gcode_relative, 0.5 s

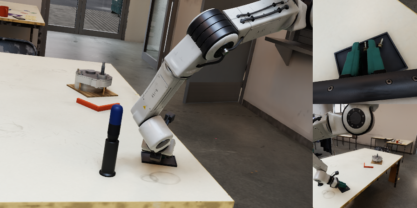R 618 -157 21, -38 -73 -57, -89 46 0, 15. Base. Camera 1103 1074 553, -33 -91 -27, -94 29 17

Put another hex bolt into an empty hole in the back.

G91 G1 X-0.3 Y-0.7 Z0.0 A0.0 B0.0 C0.0 S7.0
